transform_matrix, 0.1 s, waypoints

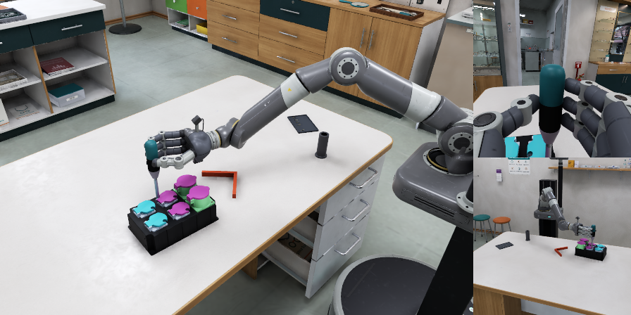R 699 632 237, 31 95 0, 95 -31 0, 30, tips 0 -29 175, 30 24 178, 0 24 178, -30 24 178. Base. Camera -129 1197 915, 55 -61 -57, -74 -67 1
matrix: -0.002 0.952 0.305 0.699 -0.002 -0.305 0.952 0.632 1.000 0.001 0.003 0.237; gripper: 0.030; thumb: 0.000 -0.029 0.175; index: 0.030 0.024 0.178; middle: 0.000 0.024 0.178; ring: -0.030 0.024 0.178
base: 0.000 0.000 0.000

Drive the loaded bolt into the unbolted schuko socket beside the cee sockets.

matrix: -0.004 0.952 0.305 0.698 0.003 -0.305 0.952 0.632 1.000 0.004 -0.002 0.233; gripper: 0.015; thumb: 0.000 -0.004 0.166; index: 0.030 0.011 0.174; middle: 0.000 0.010 0.173; ring: -0.030 0.012 0.175
